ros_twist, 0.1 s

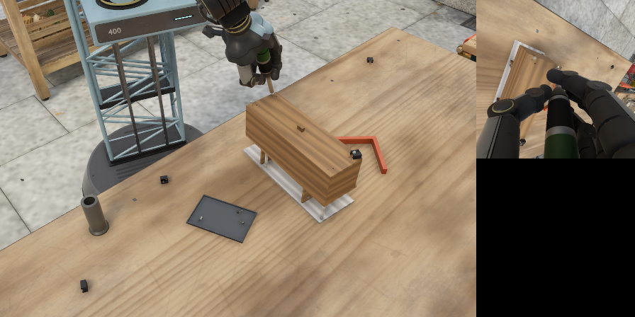R 565 222 1031, -20 44 -88, -57 68 47, 20, tips 0 -18 176, 30 -5 174, 0 25 178, -30 -1 177. Base. Camera 1377 -184 1638, -65 28 -71, 39 92 0

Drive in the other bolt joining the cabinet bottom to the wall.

twist: {linear: {x: -0.007, y: -0.018, z: 0.063}, angular: {x: -0.03, y: -0.07, z: 0.00}}
gripper: {position: 0.005}
thumb: {thumb_x: 0.000, thumb_y: 0.000, thumb_z: 0.000}
index: {index_x: 0.000, index_y: 0.000, index_z: 0.000}
middle: {middle_x: 0.000, middle_y: 0.000, middle_z: 0.000}
ring: {ring_x: 0.000, ring_y: 0.000, ring_z: 0.000}
cmd_vel: {linear: {x: 0.000, y: 0.000}, angular: {z: 0.00}}
